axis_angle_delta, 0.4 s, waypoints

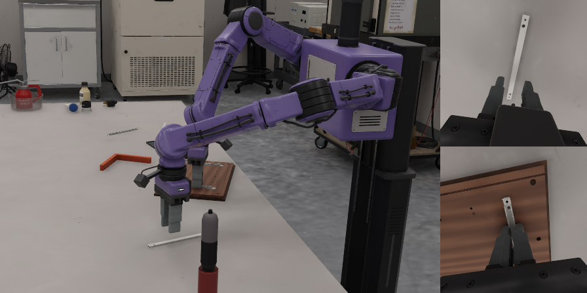R 486 -28 29, 0 0 -100, 36 93 0, 9. L 626 298 50, 1 0 -100, -27 96 0, 31. Base. Camera 872 1626 667, -25 -92 -29, -97 25 4

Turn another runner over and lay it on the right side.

right position: -0.1 0.0 -0.3; rotation: 0.05 0.51 -0.86 0.6; gripper: 2.2
left position: 0.1 0.0 -0.9; gripper: 2.6
